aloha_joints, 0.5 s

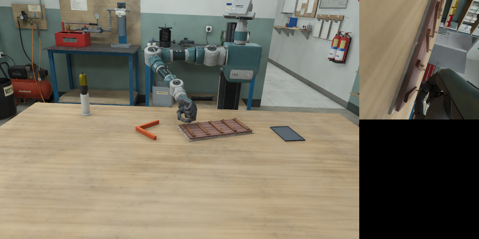R joints 63 88 -86 119 2 -12 7, 544 -325 41, 83 -32 -46, 35 94 0, 0, tips 18 39 106, 19 52 108, 6 44 71, -10 41 63, -22 40 57. Torso joints 528. Base. Camera 1686 -368 527, -92 2 -38, 0 100 4
[1.103, 1.543, -1.497, 2.071, 0.038, -0.211, 0.131, 0.00, 0.018, 0.039, 0.106, 0.019, 0.052, 0.108, 0.006, 0.044, 0.071, -0.010, 0.041, 0.063, -0.022, 0.040, 0.057, 0.528, 0.000, 0.000, 0.000]

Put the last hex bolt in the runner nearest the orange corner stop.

[1.092, 1.536, -1.496, 2.069, 0.001, -0.219, 0.163, 0.00, 0.018, 0.040, 0.106, 0.019, 0.051, 0.107, 0.006, 0.044, 0.072, -0.010, 0.040, 0.062, -0.021, 0.040, 0.057, 0.528, 0.000, 0.000, 0.000]
